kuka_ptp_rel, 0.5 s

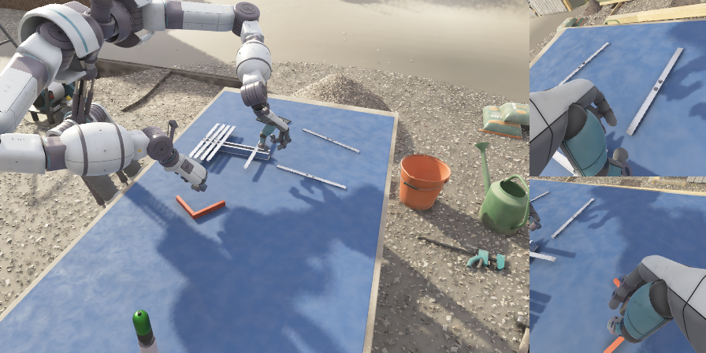R joints 74 76 -75 127 68 -50 66, 505 -228 117, -34 45 -83, 93 1 -37, 12, tips 21 42 153, 33 74 155, 9 74 154. L joints 107 38 -108 106 55 -77 127, 703 109 84, -7 -26 -96, -67 -71 24, 26, tips 24 -24 136, 26 -85 135, 9 -55 93. Torso joints 484. Base. Camera 1078 -1231 968, -24 77 -59, 95 30 2

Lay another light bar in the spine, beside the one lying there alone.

R: PTP_REL {A1 -0.22, A2 -0.14, A3 -0.15, A4 -0.18, A5 -0.14, A6 0.11, A7 0.00}
R: GRIP(12.4)
L: PTP_REL {A1 -2.78, A2 -18.26, A3 1.13, A4 -28.23, A5 5.41, A6 -12.38, A7 5.81}
L: GRIP(13.9)
L: SET_thumb({thumb_x -0.2, thumb_y -7.6, thumb_z 0.2})
L: SET_index({index_x 0.2, index_y 2.8, index_z -0.2})
SET_torso({t1 1.6})
